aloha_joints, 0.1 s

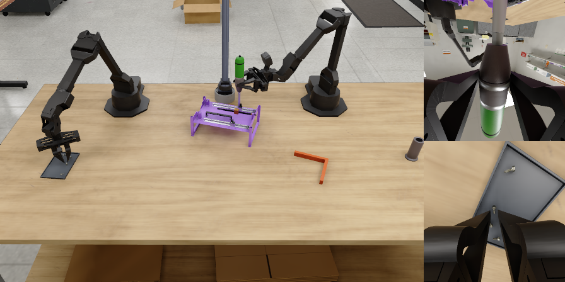R joints -21 25 93 0 62 134, 478 -628 27, 0 0 -100, 42 -91 0, 11. L joints 71 -2 142 0 -52 0, 207 47 208, 33 -94 4, 94 33 0, 36. Camera 1519 -42 956, -78 -1 -63, -1 100 -1
[1.238, -0.030, 2.470, 0.002, -0.909, -0.005, 0.55, -0.362, 0.445, 1.621, -0.002, 1.077, 2.346, 0.16]

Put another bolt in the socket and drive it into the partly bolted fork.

[1.238, -0.030, 2.470, 0.002, -0.908, -0.005, 0.40, -0.361, 0.445, 1.621, -0.002, 1.077, 2.346, 0.16]
